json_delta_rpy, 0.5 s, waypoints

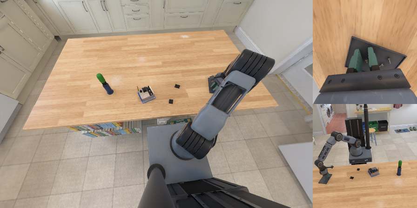R 430 -328 21, -5 22 -97, 97 26 1, 19. Base. Camera 4 159 654, 47 -5 -88, -11 -99 0

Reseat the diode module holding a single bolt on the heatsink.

{"arm": {"position": {"x": 0.1, "y": 0.9, "z": 7.3}, "rotation": {"roll": 0.5, "pitch": 0.1, "yaw": 0.0}, "grip": 0.26}, "base": {"forward": 0.1, "left": 0.0, "turn_left": 0.0}}
